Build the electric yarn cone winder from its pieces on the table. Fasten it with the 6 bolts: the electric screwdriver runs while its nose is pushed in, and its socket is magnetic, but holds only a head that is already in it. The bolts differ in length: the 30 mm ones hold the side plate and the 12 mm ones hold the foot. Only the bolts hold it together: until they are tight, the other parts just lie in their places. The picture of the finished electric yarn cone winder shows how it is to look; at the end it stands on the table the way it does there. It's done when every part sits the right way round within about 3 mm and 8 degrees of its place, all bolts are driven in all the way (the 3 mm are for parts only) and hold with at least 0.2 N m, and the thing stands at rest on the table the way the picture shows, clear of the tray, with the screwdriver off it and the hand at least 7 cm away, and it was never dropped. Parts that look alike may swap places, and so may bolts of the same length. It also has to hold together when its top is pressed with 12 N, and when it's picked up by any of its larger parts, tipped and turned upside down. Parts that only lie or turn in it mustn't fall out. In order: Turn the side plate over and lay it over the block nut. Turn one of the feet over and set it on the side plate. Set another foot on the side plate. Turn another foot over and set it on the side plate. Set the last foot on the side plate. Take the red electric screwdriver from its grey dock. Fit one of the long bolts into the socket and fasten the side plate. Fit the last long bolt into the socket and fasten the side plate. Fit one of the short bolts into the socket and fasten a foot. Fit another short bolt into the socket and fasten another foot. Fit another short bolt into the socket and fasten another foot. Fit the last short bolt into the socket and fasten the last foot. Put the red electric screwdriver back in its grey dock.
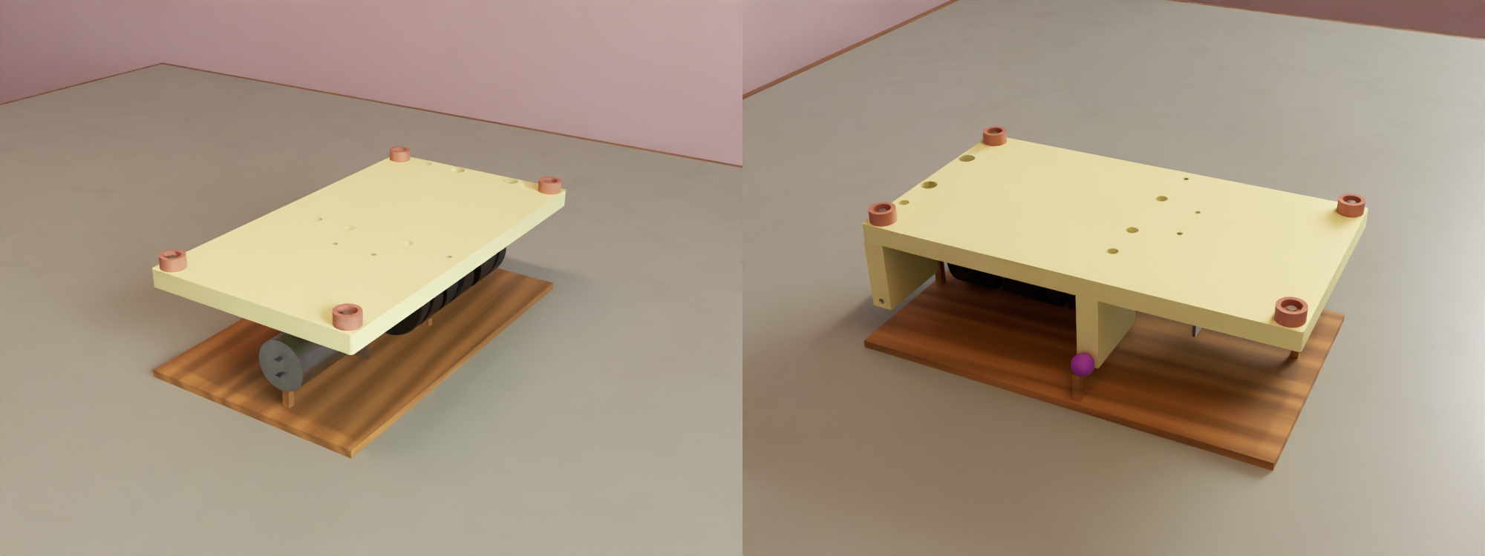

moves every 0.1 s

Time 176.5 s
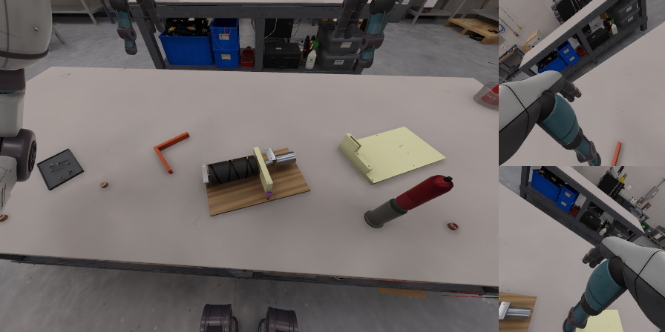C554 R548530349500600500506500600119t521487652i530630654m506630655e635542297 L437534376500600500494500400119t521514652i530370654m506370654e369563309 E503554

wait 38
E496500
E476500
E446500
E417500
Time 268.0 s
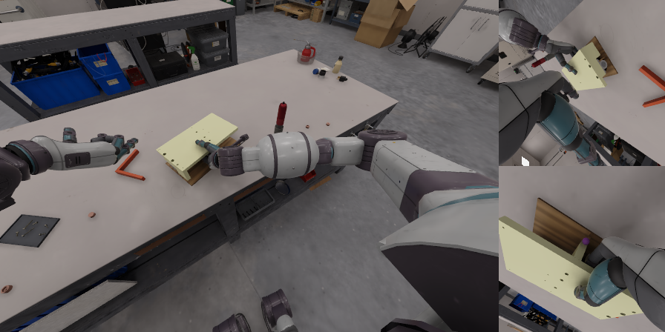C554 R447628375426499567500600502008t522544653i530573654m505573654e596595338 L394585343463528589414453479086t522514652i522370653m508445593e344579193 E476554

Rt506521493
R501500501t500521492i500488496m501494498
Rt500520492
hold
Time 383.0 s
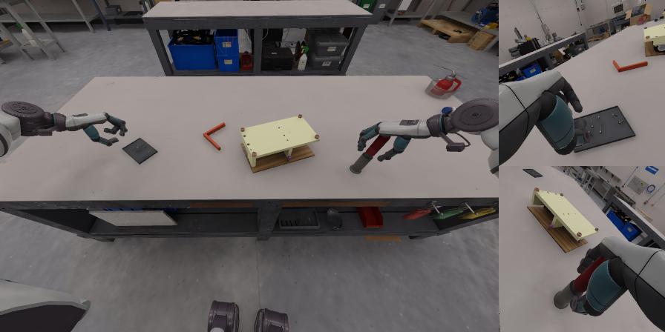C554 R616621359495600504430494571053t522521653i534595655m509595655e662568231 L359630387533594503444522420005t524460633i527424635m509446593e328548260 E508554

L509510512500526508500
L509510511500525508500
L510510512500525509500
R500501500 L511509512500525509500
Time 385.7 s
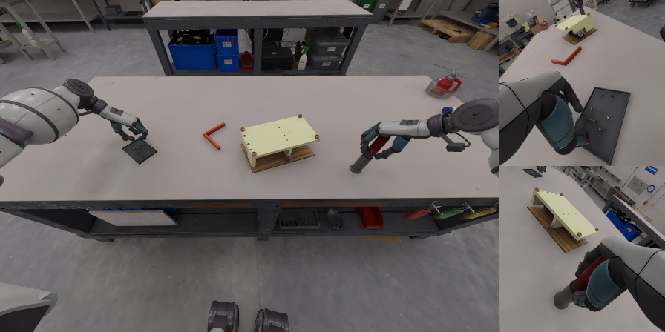C554 R615620359495600504430494571028t521533654i534581655m509582655e662568231 L366642397503599489401502485005t524460633i527424635m509446593e349569296 E508554

Rt500505500m500495500
Rt500503499i500496499m500499499
Rt501512497i499490498m500495498
Rt502521494i498485496m499490496
Rt502526491i498484495m499488495
R500503500
Rt503526491i498484495m500488495
R501502500t503526492m500489496
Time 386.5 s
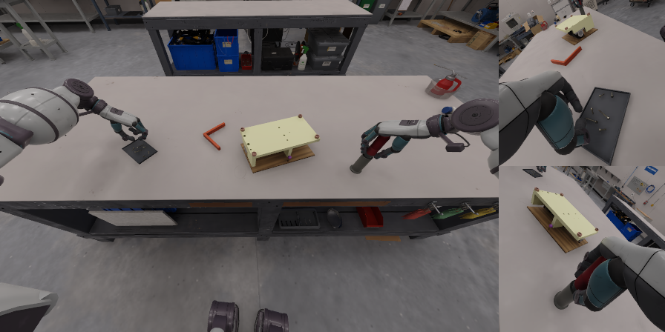C554 R615621359495600504430494571024t521535653i535579655m509579654e662568231 L366642397503599490401502485005t524460633i527424635m509446593e349569296 E508554

hold
hold
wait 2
Re489534500
hold
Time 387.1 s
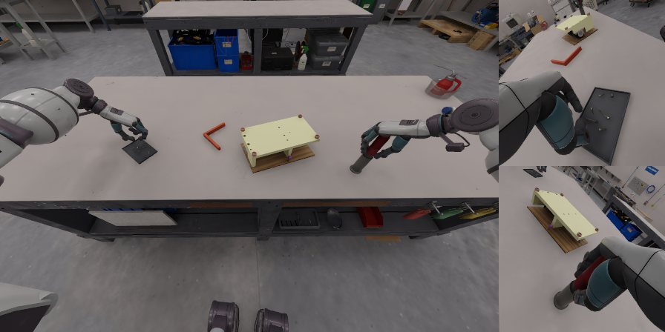C554 R615621359495600504430494571024t521535653i535579655m509579654e661571231 L366642397503599490401502485005t524460633i527424635m509446593e350569296 E508554

hold
hold
hold
hold
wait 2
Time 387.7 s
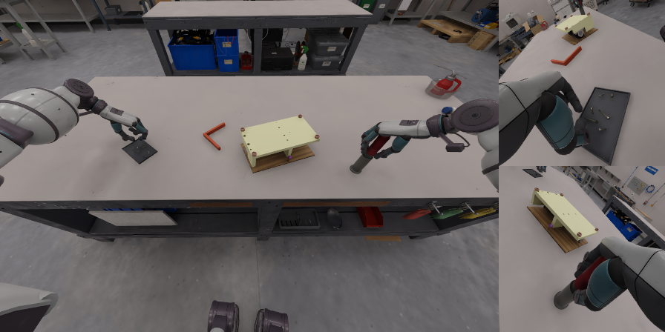C554 R615621359495600504430494571024t521535653i535579655m509579654e659576231 L366642397503599490401502485005t524460633i527424635m509446593e350569296 E508554

hold
hold
hold
hold
hold
Rt504526492
hold
hold
hold
hold
hold
hold
hold
Ri496484495
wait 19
L501504499
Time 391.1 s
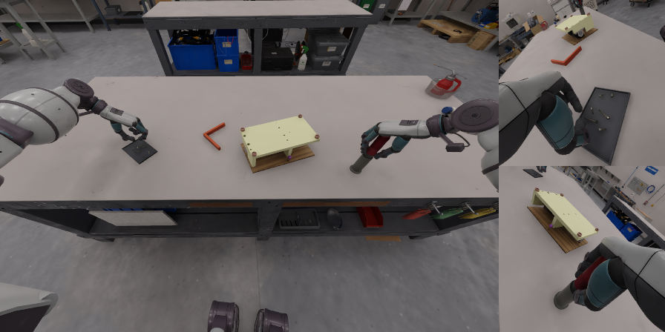C554 R615621359495600504430494571024t521535653i534579655m509579654e659576231 L366642397503599490401502485005t524460633i527424635m509446593e350569296 E508554

L502509496
L502514493
L501516492
L501515495
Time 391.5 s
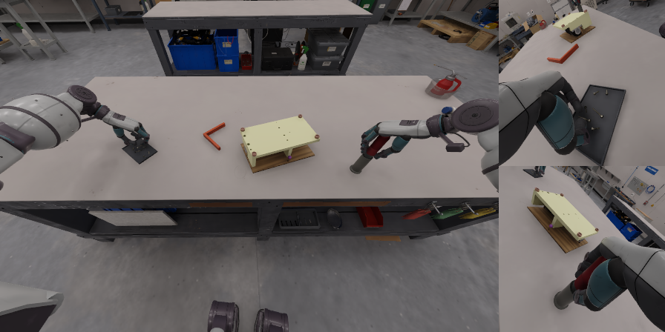C554 R615621359495600504430494571024t521535653i534579655m509579654e659576231 L367648394503599489401501485005t524460633i527424635m509446593e349570294 E508554

L502512499
L502507501
L501504500
hold
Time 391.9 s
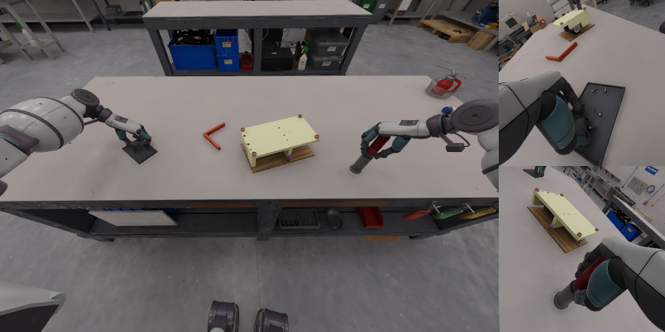C554 R615621359495600504430494571024t521535653i534579655m509579654e659576231 L367650394503599490401502485005t524460633i527424635m509446593e349572294 E508554

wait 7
Lt501500501
hold
hold
hold
L500501500
Lt500501501
hold
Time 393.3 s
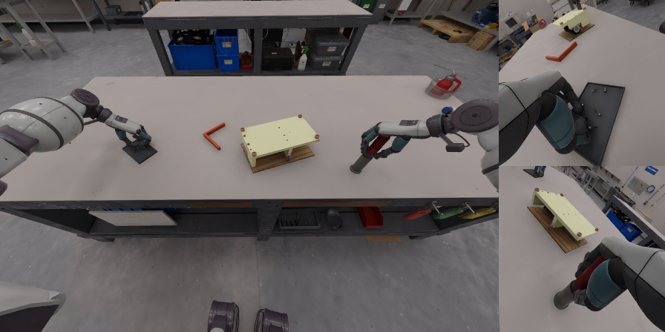C554 R615621359495600504430494571024t521535653i534579655m509579654e659576231 L367650394503599490401502485004t524459633i527424635m509446593e349572294 E508554

hold
Lt500502501
hold
hold
hold
hold
Lt500502501
hold
hold
hold
hold
hold
hold
Lt500503501
hold
hold
hold
hold
hold
Lt500501501
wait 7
Lt500501502
Lt500498501i500503500
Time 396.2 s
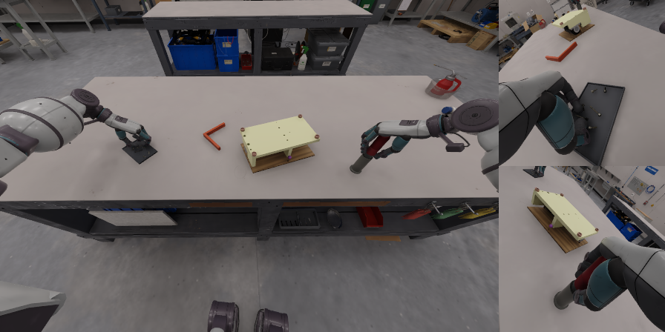C554 R615621359495600504430494571024t521535653i534579655m509579654e659576231 L367650394503599490401502485005t524460633i527424635m509446593e349572294 E508554

Lt500496500i500505500
L500501500t500495500
Li501505500
L501500501t500497500i501505500
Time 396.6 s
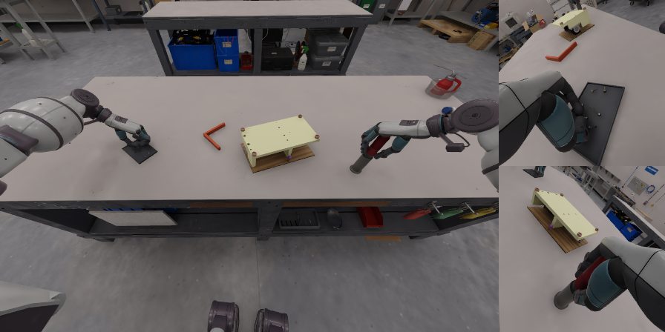C554 R615621359495600504430494571024t521535653i534579655m509579654e659576231 L367650394503599490401502485000t524455633i527429635m509446593e349572294 E508554

Lt500497500i501505500
Lt500497500i500505500
Lt500496500i500503500
L500501500t500496500
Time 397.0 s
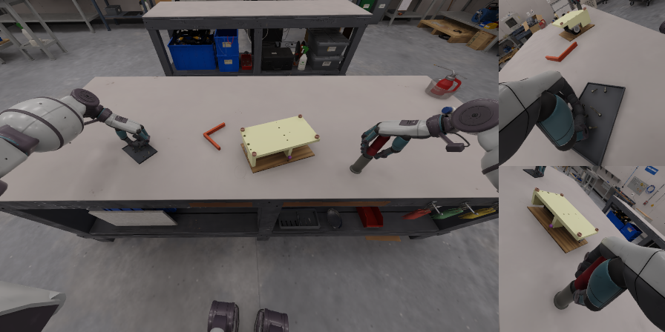C554 R615621359495600504430494571024t521535653i534579655m509579654e659576231 L367650394503599490401502485000t524452633i528434636m509446593e349572294 E508554

Lt500500499
Lt500499499i500503499m500500499
Lt501498498i501504498m500500496
hold
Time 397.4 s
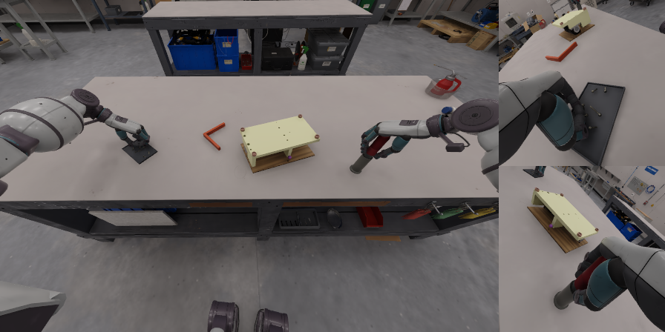C554 R615621359495600504430494571024t521535653i534579655m509579654e659576231 L367650394503599490401502485000t524451633i528435635m509446591e349572294 E508554

Lm500500496
Lt500497499m500500496
Lm500500496
hold
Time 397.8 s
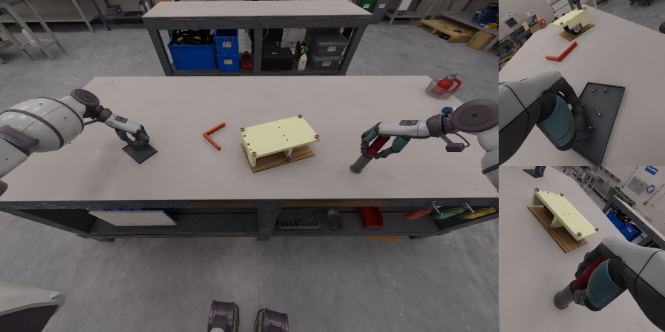C554 R615621359495600504430494571024t521535653i534579655m509579654e659576231 L367650394503599490401502485000t524451633i528435635m509446586e349572294 E508554

Lm500500498
hold
Le513539494
L500500500
L500498499500500500500m500500499
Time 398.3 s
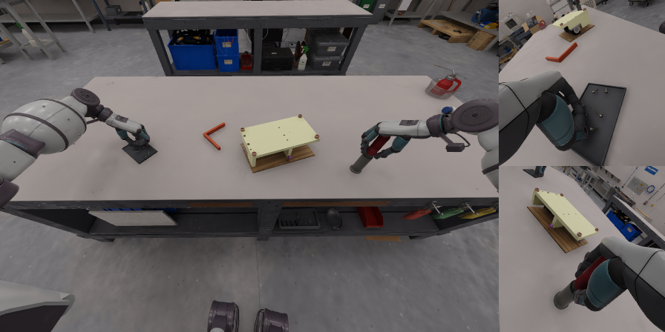C554 R615621359495600504430494571024t521535653i534579655m509579654e659576231 L368650394504599490401502486000t524451633i528435635m509446584e352579293 E508554

L499492500500499500500m500499497
L508488501498493500500
L516490500495486499500
L521492499492480498500t501498499
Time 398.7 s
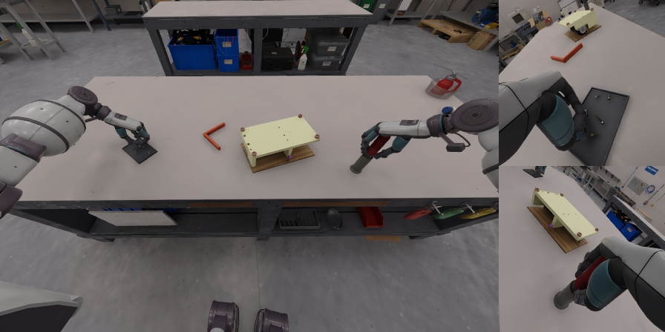C554 R615621359495600504430494571024t521535653i534579655m509579654e659576231 L370647394505599487403502476000t524451633i528435635m509445582e351581290 E508554

L523495499491477497500
L524496498490475496500
L524495497490475494500i500502499
L524495498490476492500m500500501
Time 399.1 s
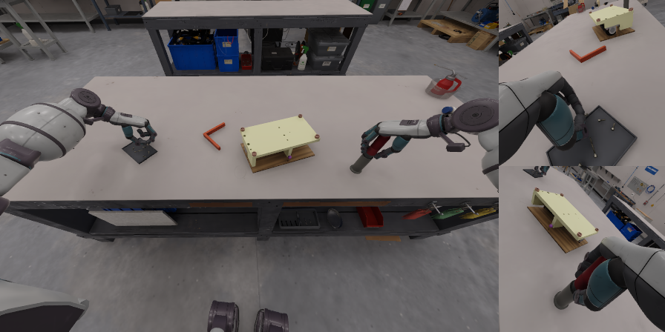C554 R615621359495600504430494571024t521535653i534579655m509579654e659576231 L380644393516596477416500446000t524451633i528436635m509445581e347581284 E508554

L523496498490477492500
L522496497490477491500e489496483
L522496495491477489500
L521498494491477488500
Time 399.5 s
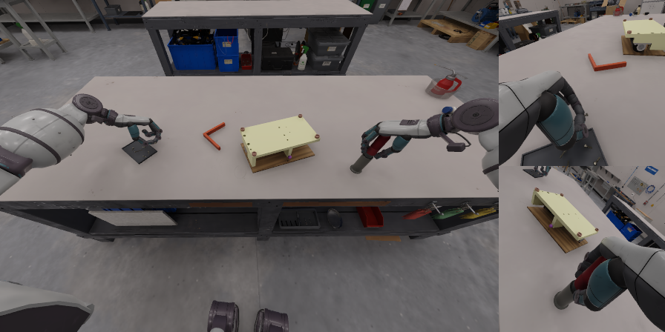C554 R615620359495600504430494571024t521535653i534579655m509579654e659576231 L390642391535589472438500422000t524451633i528436635m509445582e343580278 E508554

L521500495492478487500
L522502496492478486500
L523504496493479485500
L523504495494480485500
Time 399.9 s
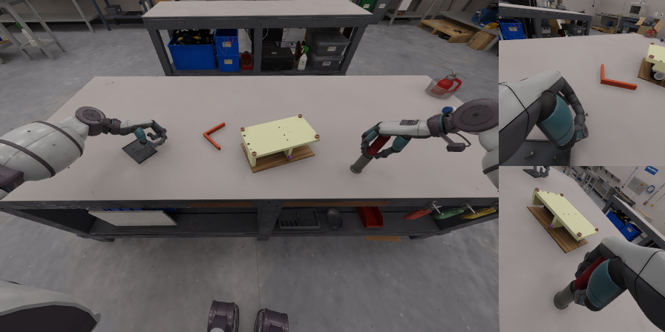C554 R615620359495600504430494571024t521535653i534579655m509579654e659576231 L400642390559577476463499407000t524451633i528436635m509445582e340580270 E508554

L521503495495482487500
L515502496496487490500
L509500497498491494500
L505501498499496497500
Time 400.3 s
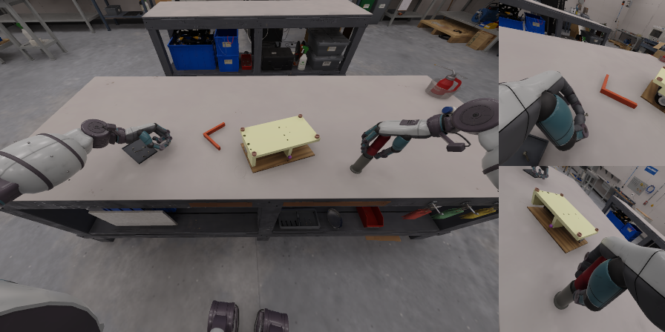C554 R615620359495600504430494571024t521535653i534579655m509579654e659576231 L407642388573567484482497402000t524451633i528436635m509445582e337580264 E508554

Le499497499
hold
hold
hold
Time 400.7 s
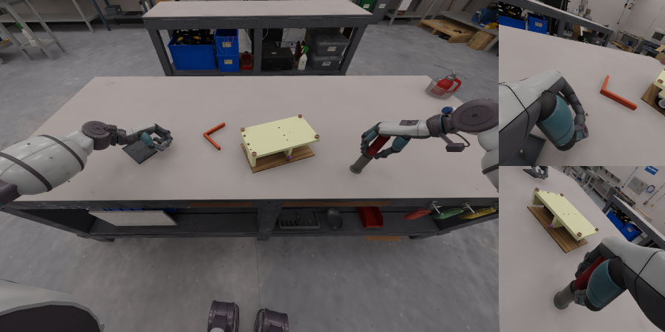C554 R615621359495600504430494571024t521535653i534579655m509579654e659576231 L407642388574566485483497402000t524451633i528436635m509445582e337580264 E508554

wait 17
R501497500
R501491500
R500477499
R500462498
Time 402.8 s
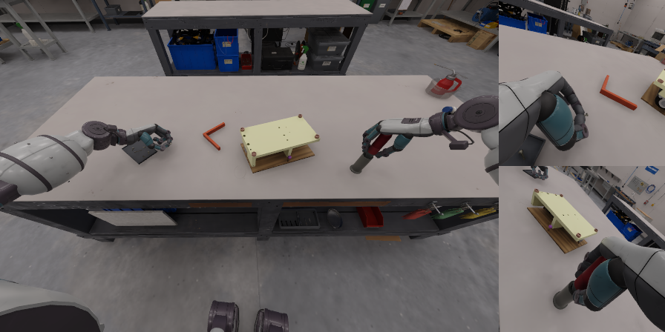C554 R615617358495600503430494571024t522535653i534579655m509579654e659575231 L407642388573566485483497402000t524451633i528436635m509445582e337580263 E508554

R499453498
R500452499
R495455501
R488458503499501502500
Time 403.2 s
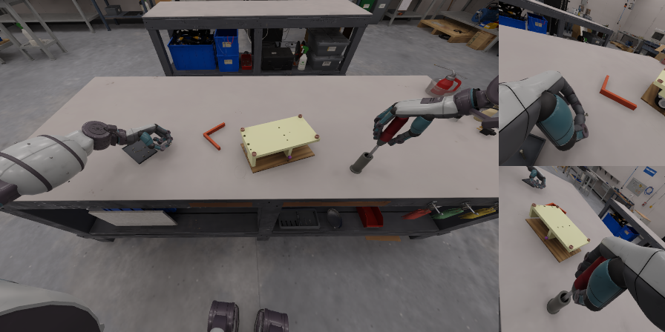C554 R615599358495600504430494571024t522535653i534579655m509579654e661570233 L407642388574566485483497402000t524451633i528436635m509445582e337580264 E508554

R471470506499503506500e497500515
R456485508499505509500
R446498509499506511500t503526492
R445499509499506512500
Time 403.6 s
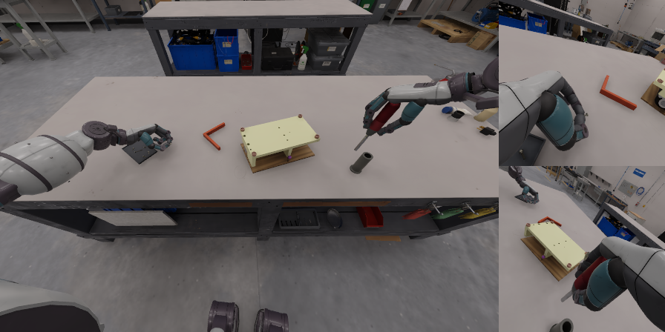C554 R599592361485599503435488575024t522535653i534579655m509579654e659573239 L407642388573566485483497402000t524451633i528436635m509445582e337580264 E508554

R447498510499506512500
R447497511499506512500
R447498511499506512500e487518518
R447498510499506512500
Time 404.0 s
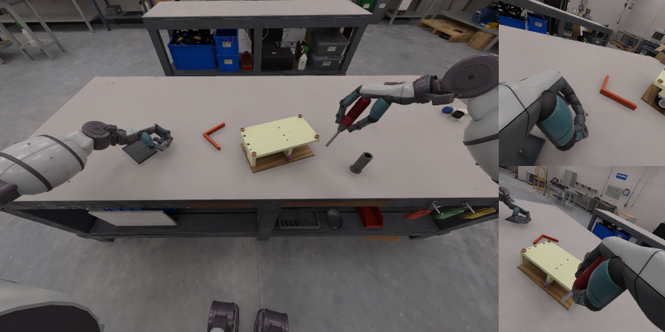C554 R576591366469595502445480581024t521535653i534579655m509579654e653581247 L407642388573566485483497402000t524451633i528436635m509445582e337580264 E508554

R446498508499506511500
R445498506499507511500
R446499507499507511500
R448500510499508511500
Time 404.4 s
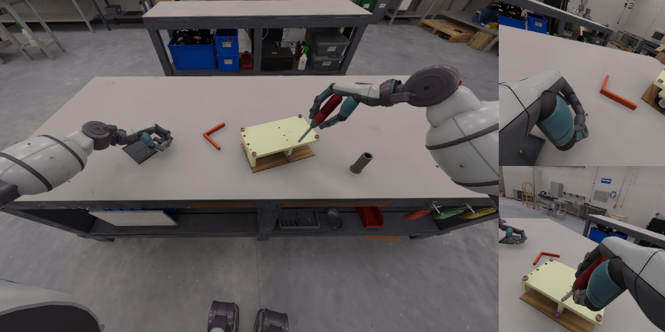C554 R554590369455589504456474586024t521535653i534579655m509579654e647589255 L407642388573566485483497402000t524451633i528436635m509445582e337580264 E508554

R447502510498508510500
R447503509498508509500
R446506507498509509500
R445507505497509509500
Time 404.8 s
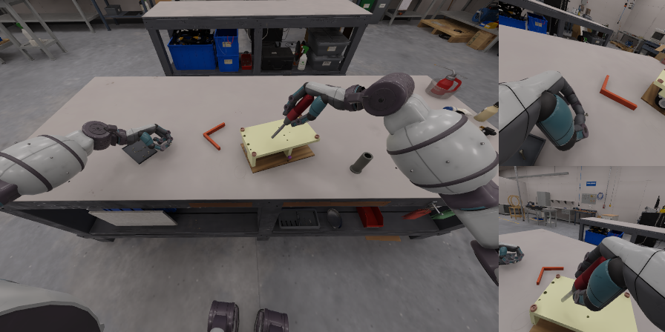C554 R532591373445583506469473591024t521535653i534579655m509579654e636599263 L407642388573566485483497402000t524451633i528436635m509445582e337580264 E508554

R444508504497509508500
R444509504496510507500e462529520
R443510503496511507500
R443511503496511507500
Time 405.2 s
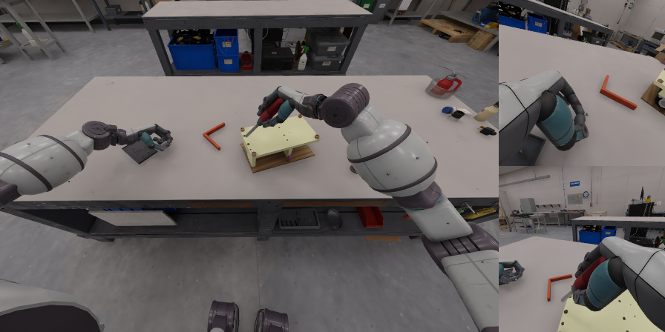C554 R509594375437577510485476596024t521535653i534579655m509579654e621611271 L407642388573566485483497402000t524451633i528436635m509445582e337580264 E508554

R442512502495510506500
R443514503495511505500
R444515503494511505500
R446517503494512505500e442527508
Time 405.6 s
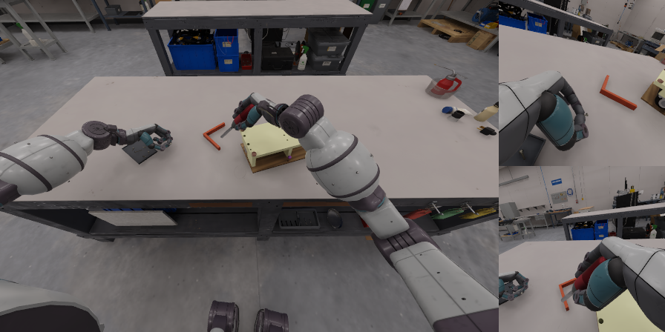C554 R486599377432572513501483598024t521535653i534579655m509579654e599623277 L407642388573566485483497402000t524451633i528436635m509445582e337580264 E508554

R446517503494512505500
R446515504494512505500e440520506
R444516502494511505500e450510511
R443517501494511504500e452505511
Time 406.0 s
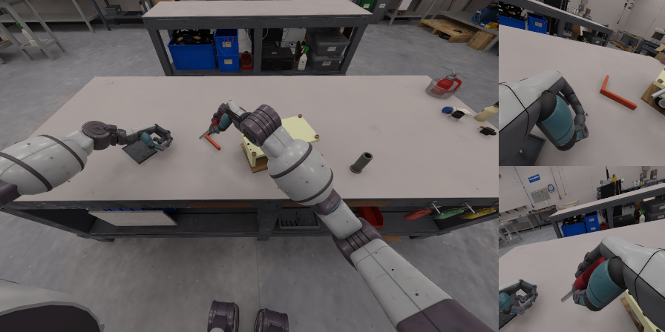C554 R464605378429568518517492598024t521535653i534579655m509579654e577631280 L407642388573566485483497402000t524451633i528436635m509445582e337580264 E508554

R445517501494511504500
R447515502494511504500e442510500
R456517503495508503500
R464517503497505502500
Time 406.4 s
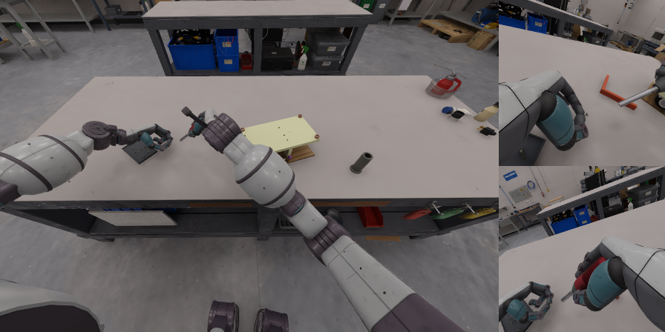C554 R443612380427565522531502595024t521535653i534579655m509579654e556634282 L407642388574566485483497402000t524451633i528436635m509445582e337580264 E508554

R477516503499503500500
R485512502e487502498
R493507501
R497503500
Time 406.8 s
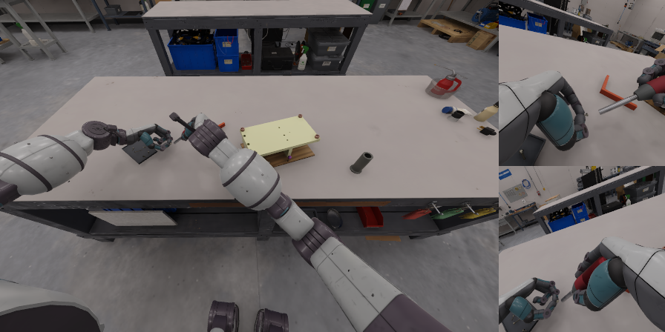C554 R436617381428565523533503594024t521535653i534579655m509579654e549635281 L407642388573566485483497402000t524451633i528436635m509445582e337580264 E508554

R500500500500500500500
hold
R501500500
hold
hold
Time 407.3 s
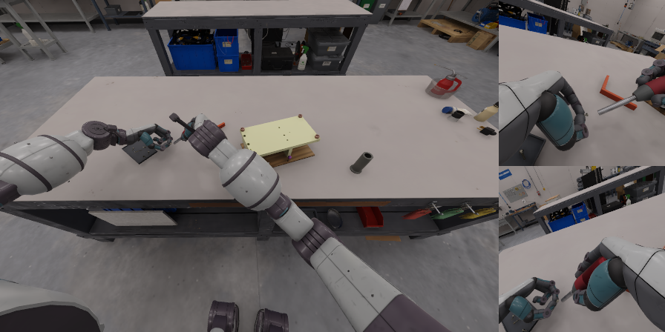C554 R435618381428565523533503594024t521535653i534579655m509579654e549635281 L407642388574566485483497402000t524451633i528436635m509445582e337580264 E508554

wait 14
L503500499t501495497i501504498
L507500498t501494497i501506497m500500499
L509499497m500500498
L509497496t501493496m500500497
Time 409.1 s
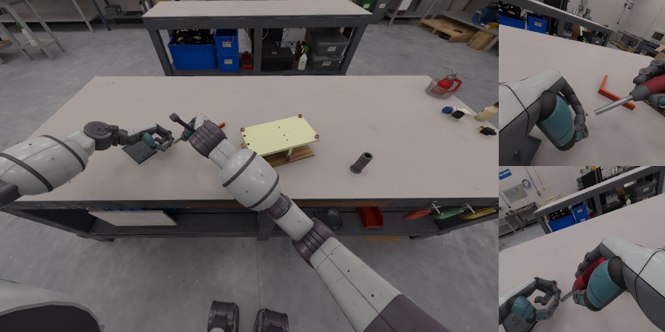C554 R435618381428565523533503594024t521535653i534579655m509579654e549635281 L409642387574566485483497402000t524451633i528436635m509445581e337580263 E508554

L508496497
L506494498
L503495500t501493497
L502497500m500499499
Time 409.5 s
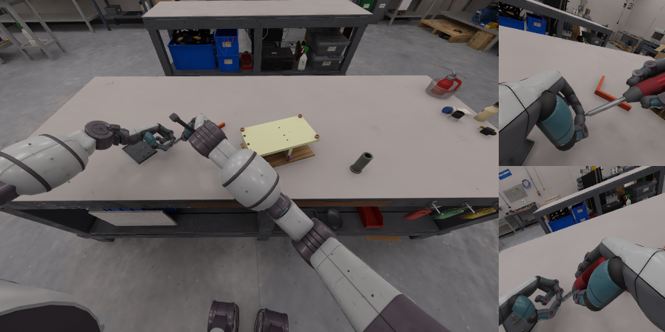C554 R435617381428565523533503594024t521535653i534579655m509579654e549635281 L412640387573566485483497402000t524451633i528436635m509445579e336578263 E508554

L502499499
hold
L501499498
L502500498
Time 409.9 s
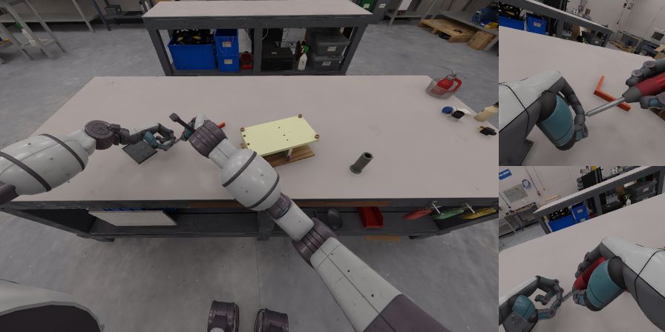C554 R436617381428565523533503594024t521535653i534579655m509579654e549635281 L412640386573566485483497402000t524451633i528436635m509444579e336578263 E508554

L503499499
L503499501
L503498502
hold
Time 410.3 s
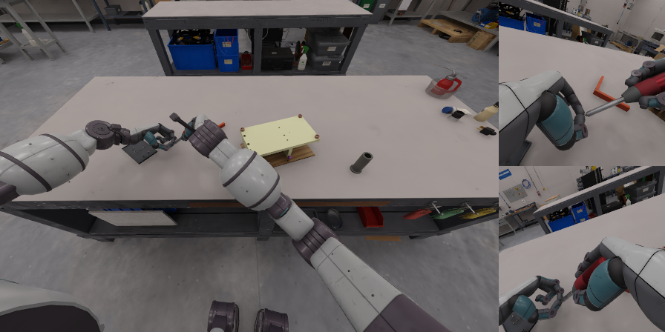C554 R436617381428565524533503594024t521535653i534579655m509579654e549635281 L413640387574566485483497402000t524451633i528436635m509444579e336578263 E508554

L500498501
L500497500
L500497498
L500498497
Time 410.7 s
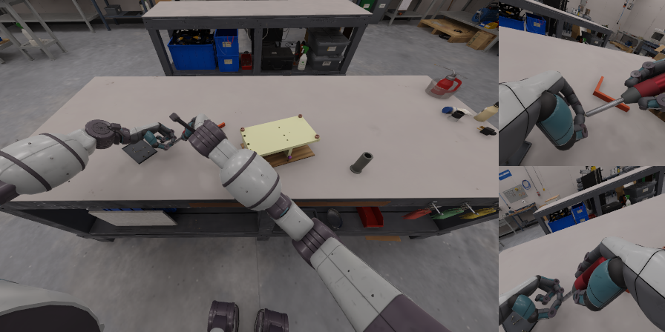C554 R436617381428565524533503594024t521535653i534579655m509579654e549635281 L413639386574566485483497402000t523451633i528436635m509444579e336578263 E508554

L501500497
L502501498
Rt504526492 L503501499
L504500501t502494497i501505498
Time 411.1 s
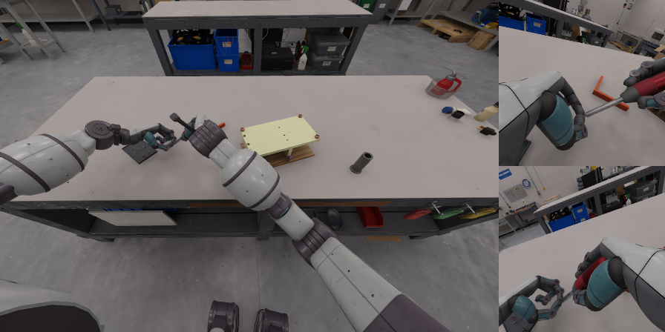C554 R436617381428565523533503594024t521535653i533579655m509579654e549635281 L413640386574566485483497402000t523451633i528436635m509444579e336578263 E508554

L503500502t502496497i501503498m500501501
L502499503m500501502
L500498502m500501503
L499497500t502495497i500504498
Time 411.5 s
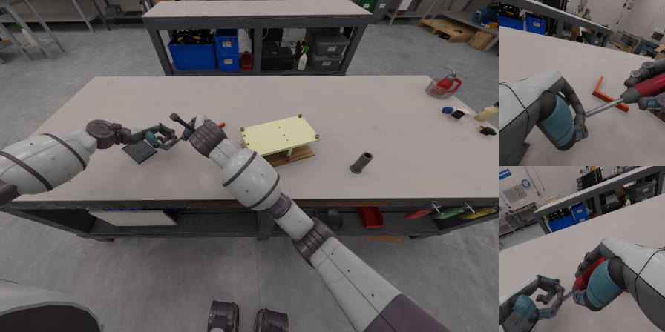C554 R436617381428565524533503594024t521535653i533579655m509579654e549635281 L414639387574566485483497402000t524451633i528436635m509445580e337578263 E508554

L499497498t502494497
L499497497
L501499497t502493496i501505497m500500499
L502501497m500499498
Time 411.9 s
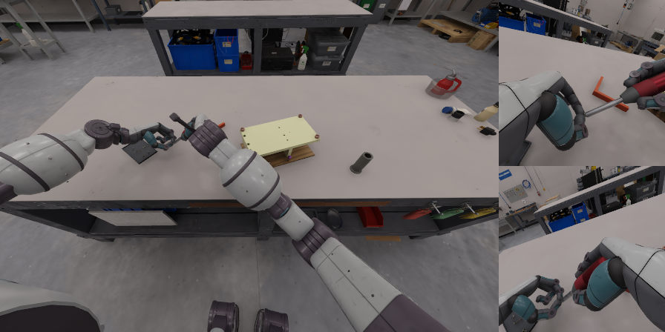C554 R436617381427565523533503594024t521535653i533579655m509579654e549635281 L413639386574566485483497402000t524451633i528436635m509445581e336578263 E508554

L504502498
L505502500i501506497
L504500501m500500499
L502498501
